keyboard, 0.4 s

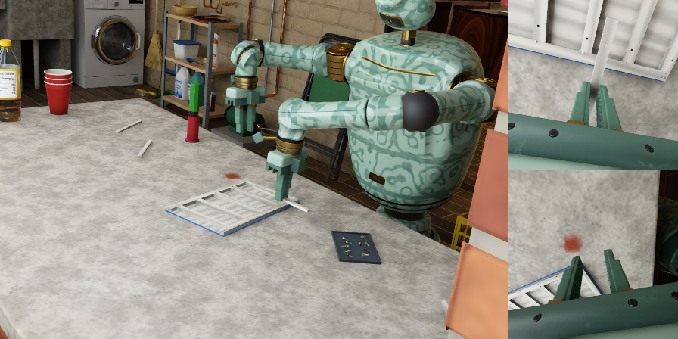R 18 520 1808, 6 100 -7, 79 0 61, 30. L 121 591 1478, -4 100 4, 62 -1 78, 10. Base. Camera 1415, 3 34 94, 100 -9 0

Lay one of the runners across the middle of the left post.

R> a5 f3 w9 i3 j2 L> a2 f7 s3 k2 l2 x10
